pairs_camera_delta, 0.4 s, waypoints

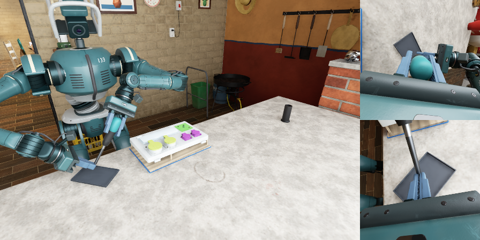R -330 169 768, 59 44 67, 58 34 -74, 2. L -249 42 760, -25 94 -23, -72 -34 -61, 34. Base. Camera 530, -1 -90 -43

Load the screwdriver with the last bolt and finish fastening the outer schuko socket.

R: position x=-2 y=-1 z=-1 rotation rx=+0.1 ry=+0.0 rz=-0.1 grip=+8 | L: position x=+0 y=+1 z=+0 rotation rx=+0.0 ry=+0.0 rz=-0.1 grip=-34 | base forward=+0 left=+0 turn_left=+0.0
